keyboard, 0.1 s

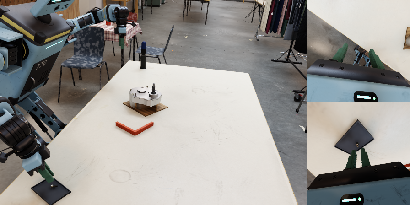R -318 633 701, 35 93 14, -36 -1 93, 15. L -189 447 1748, 0 100 0, 24 0 -97, 64. Base. Camera 1446, 2 44 90, 100 -5 0

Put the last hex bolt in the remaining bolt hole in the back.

R> x1
